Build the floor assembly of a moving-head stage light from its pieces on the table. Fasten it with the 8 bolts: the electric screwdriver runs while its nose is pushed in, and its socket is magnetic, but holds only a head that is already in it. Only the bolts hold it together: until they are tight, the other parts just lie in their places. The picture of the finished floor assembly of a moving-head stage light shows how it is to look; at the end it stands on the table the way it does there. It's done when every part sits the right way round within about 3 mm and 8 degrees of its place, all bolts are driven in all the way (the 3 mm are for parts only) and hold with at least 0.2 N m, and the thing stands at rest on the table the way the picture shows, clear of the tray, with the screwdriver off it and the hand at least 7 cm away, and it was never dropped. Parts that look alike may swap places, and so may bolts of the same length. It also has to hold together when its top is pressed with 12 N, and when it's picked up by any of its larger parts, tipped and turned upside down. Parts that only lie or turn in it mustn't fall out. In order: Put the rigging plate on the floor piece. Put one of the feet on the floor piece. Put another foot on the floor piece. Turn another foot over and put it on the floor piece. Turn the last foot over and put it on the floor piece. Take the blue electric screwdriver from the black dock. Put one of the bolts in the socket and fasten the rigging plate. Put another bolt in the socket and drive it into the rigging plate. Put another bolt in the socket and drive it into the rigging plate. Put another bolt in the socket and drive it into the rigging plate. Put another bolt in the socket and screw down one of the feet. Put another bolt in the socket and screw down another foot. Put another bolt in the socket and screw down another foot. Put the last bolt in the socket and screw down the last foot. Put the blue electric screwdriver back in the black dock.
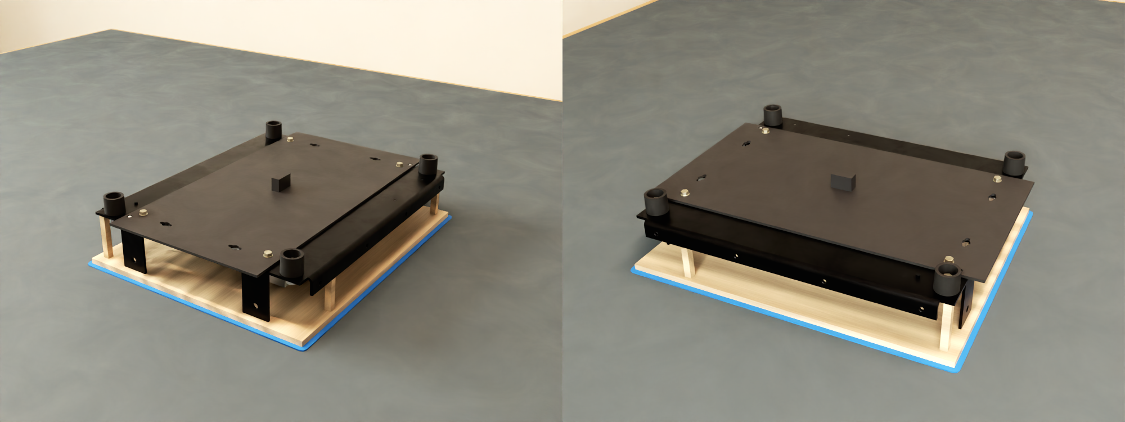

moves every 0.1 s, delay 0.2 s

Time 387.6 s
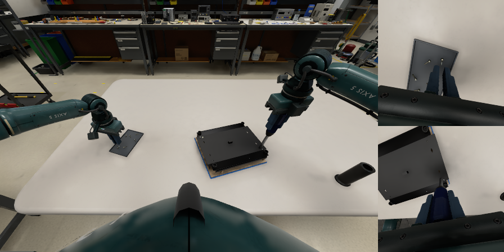C546 R577589333500600500598500518029e623548275 L417628344500600500403500524009e384549280 E500545

hold
R501507499
hold
hold
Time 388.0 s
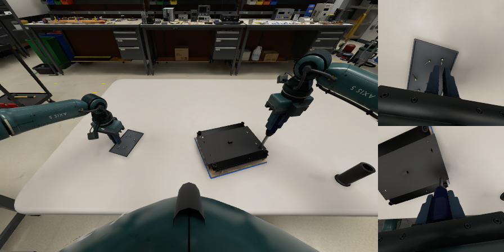C546 R577590333500600500598500518029e623548275 L417628344500600500403500524009e384549280 E500545

hold
hold
hold
hold
